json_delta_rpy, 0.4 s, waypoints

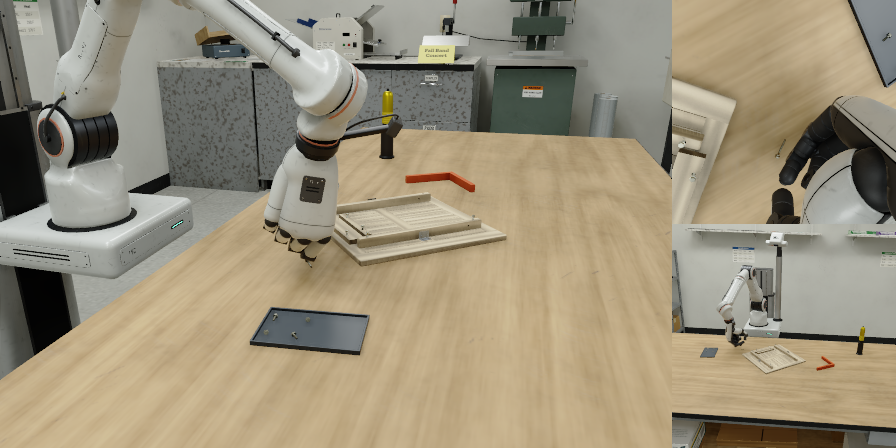R 533 -26 824, -45 71 -54, 8 -58 -81, 0, tips 24 53 155, 26 81 157, 9 62 105, -14 57 94, -30 55 85. Base. Camera 858 -901 1167, -28 90 -34, 96 29 -1

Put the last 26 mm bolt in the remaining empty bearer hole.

{"arm": {"position": {"x": -2.2, "y": 3.2, "z": -1.2}, "rotation": {"roll": -11.3, "pitch": 5.9, "yaw": -12.0}, "thumb": {"thumb_x": 0.1, "thumb_y": 0.1, "thumb_z": 0.0}, "index": {"index_x": 0.0, "index_y": -0.1, "index_z": -0.1}, "middle": {"middle_x": 0.0, "middle_y": 0.2, "middle_z": -0.6}, "ring": {"ring_x": 0.0, "ring_y": 0.0, "ring_z": 0.1}, "little": {"little_x": 0.1, "little_y": 0.0, "little_z": 0.1}}, "base": {"forward": 0.1, "left": -0.1, "turn_left": 0.0}}
